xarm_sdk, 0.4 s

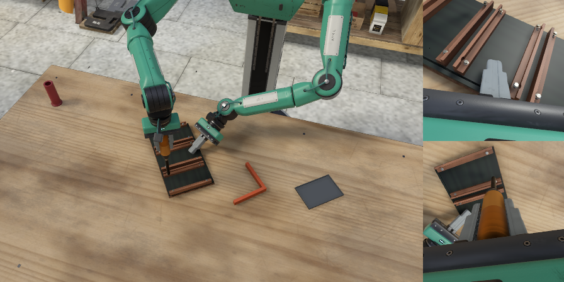R 756 -170 210, 1 0 -100, 51 -86 0, 33. L 615 -129 30, 73 -46 -51, -54 -84 0, 0. Base. Camera 1411 192 1122, -61 -19 -77, -30 95 0
right.set_servo_cartesian([756.0, -170.1, 210.3, 179.8, -0.6, 30.4])
right.set_gripper_position(252)
left.set_servo_cartesian([615.2, -129.4, 29.8, -179.8, -59.2, -32.7])
left.set_gripper_position(0)
base.move(0.0, 0.0, 0.0)

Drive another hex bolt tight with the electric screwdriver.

right.set_servo_cartesian([738.1, -182.3, 208.8, 180.2, -0.3, 30.3])
right.set_gripper_position(178)
left.set_servo_cartesian([614.3, -127.5, 19.1, -179.8, -57.9, -32.6])
left.set_gripper_position(24)
